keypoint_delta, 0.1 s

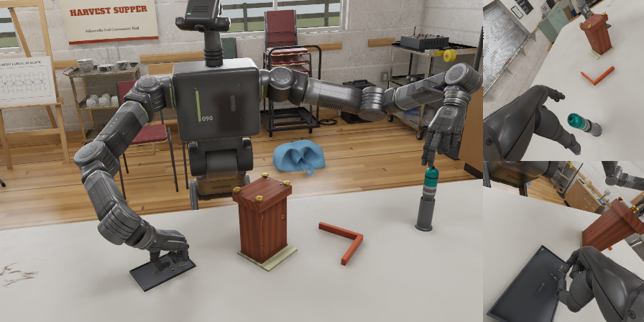R -210 631 797, 5 100 5, 77 -7 63, 5, tips 17 33 106, 18 61 108, 7 43 75, -10 40 66, -21 39 60. L 507 428 960, -2 100 -4, 67 4 74, 95, tips 15 9 124, 24 -99 126, 6 -103 125, -10 -40 66, -21 -39 60. Base. Camera 654, -2 40 92, 100 5 0

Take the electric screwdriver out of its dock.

R500500500504500503497500497t500500500i500500500m500500500r500500500l500500500 L500512500486499484513500514t500488501i500507499m500513500r500500500l500500500 B500500500
